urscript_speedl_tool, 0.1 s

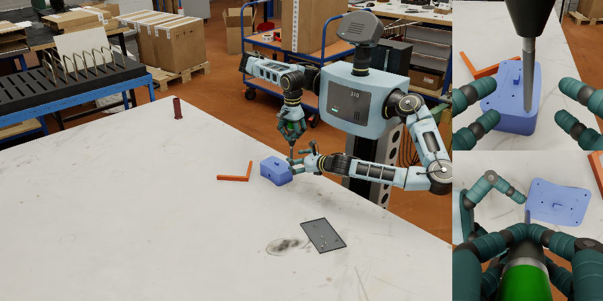R 204 724 1306, 0 100 -2, -75 1 66, 0, tips 19 -6 126, 19 6 127, -19 13 130, -19 -16 130. L 215 824 1297, -64 30 71, 74 0 67, 54, tips 19 35 118, 19 -35 118, -19 -35 118, -19 35 118. Base. Camera 929, -3 51 86, 100 6 0

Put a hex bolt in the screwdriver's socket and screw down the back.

speedl(in_tool([-0.006, -0.006, -0.010, 0.00, 0.00, 0.00]), a=5) # right
rq_move(255) # right
set_thumb([0.000, 0.000, 0.000]) # right
set_index([0.000, 0.000, 0.000]) # right
set_middle([0.000, 0.000, 0.000]) # right
set_ring([0.000, 0.000, 0.000]) # right
speedl(in_tool([0.000, 0.000, 0.000, 0.00, 0.00, 0.00]), a=5) # left
rq_move(131) # left
set_thumb([0.000, 0.000, 0.000]) # left
set_index([0.000, 0.000, 0.000]) # left
set_middle([0.000, 0.000, 0.000]) # left
set_ring([0.000, 0.000, 0.000]) # left
set_base([0.000, 0.000, 0.00])
